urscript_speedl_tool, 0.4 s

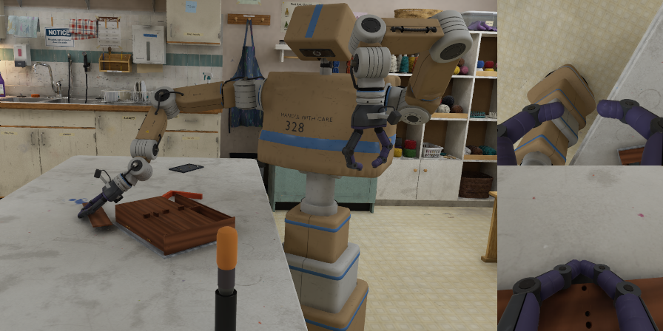R -526 491 1352, -76 60 -25, -31 0 95, 0, tips 0 -5 145, 0 4 146. L 276 225 967, 5 100 -1, -87 4 -48, 32, tips 0 25 131, 0 -24 131. Base. Camera 506, 1 23 97, 100 -3 0

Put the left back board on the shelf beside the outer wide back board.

speedl(in_tool([-0.011, -0.007, -0.015, 0.00, 0.00, 0.00]), a=5) # right
rq_move(255) # right
set_thumb([0.000, 0.000, 0.000]) # right
set_index([0.000, 0.000, 0.000]) # right
speedl(in_tool([0.000, 0.000, 0.000, 0.00, 0.00, 0.00]), a=5) # left
rq_move(189) # left
set_thumb([0.000, 0.000, 0.000]) # left
set_index([0.000, 0.000, 0.000]) # left
set_base([0.000, 0.000, 0.000])
